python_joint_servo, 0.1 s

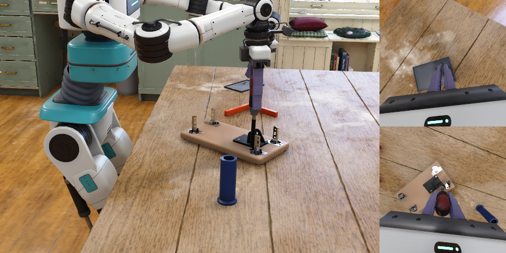R joints 77 43 -67 83 -102 101 26, 539 -282 164, 3 0 -100, 17 -99 0, 33. L joints 74 31 -80 40 -116 100 -41, 537 446 47, -28 32 -91, 75 66 0, 9. Torso joints 341. Base. Camera 485 -1640 619, -9 93 -36, 100 10 1
right.servo_j([1.344, 0.759, -1.164, 1.453, -1.784, 1.769, 0.461])
right.gripper.move(0.033)
left.servo_j([1.293, 0.549, -1.400, 0.696, -2.022, 1.740, -0.707])
left.gripper.move(0.009)
torso.move(0.341)
base.move(0.000, 0.000, 0.000)

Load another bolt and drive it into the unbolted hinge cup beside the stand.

right.servo_j([1.343, 0.758, -1.165, 1.454, -1.787, 1.768, 0.461])
right.gripper.move(0.000)
left.gripper.move(0.010)
